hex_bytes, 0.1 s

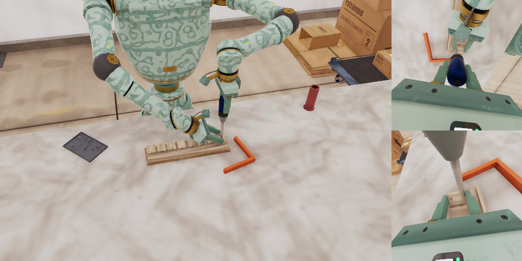R 92 919 938, 79 59 19, 23 0 -97, 40. L 103 757 925, -1 100 0, -23 -1 97, 37. Base. Camera 1711, 0 69 73, 100 0 0

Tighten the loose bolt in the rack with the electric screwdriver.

800800800800800800FE68067FC804800800800C13800800800
